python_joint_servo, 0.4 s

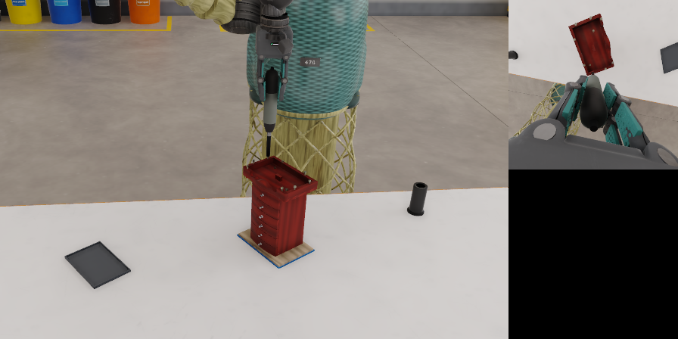R joints 124 43 72 121 -67 -83 67, 593 -109 389, 1 0 -100, 10 -100 1, 30. Torso joints 664. Base. Camera 1823 -93 854, -87 -4 -49, -6 100 3
arm.servo_j([2.158, 0.754, 1.249, 2.109, -1.173, -1.447, 1.163])
arm.gripper.move(0.030)
torso.move(0.664)
base.move(0.000, 0.000, 0.000)

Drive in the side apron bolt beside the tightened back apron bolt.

arm.servo_j([2.152, 0.753, 1.243, 2.108, -1.176, -1.440, 1.160])
arm.gripper.move(0.000)
